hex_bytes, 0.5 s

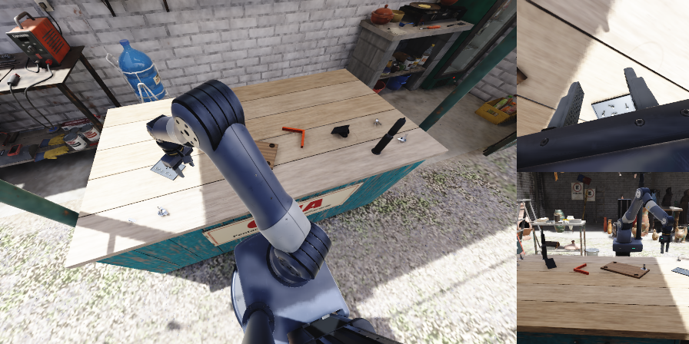R -304 596 425, 0 100 0, -45 0 -89, 54. Base. Camera 1469, 0 82 57, 100 0 0

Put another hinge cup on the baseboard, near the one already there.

7ABA2681380480637481A800800800
